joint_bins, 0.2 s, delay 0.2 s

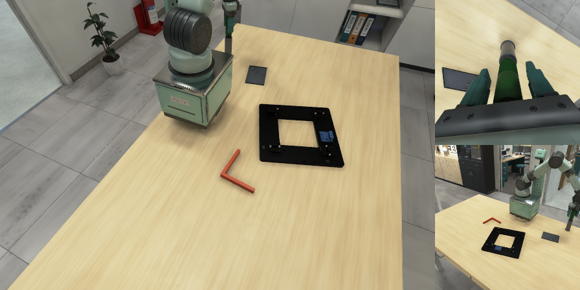R joints -82 43 21 102 -23 39 78, -63 458 171, 0 0 -100, -61 79 0, 62. Camera 394 -654 743, -26 55 -79, 91 42 -1

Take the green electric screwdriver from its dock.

128 128 128 128 128 128 128 22
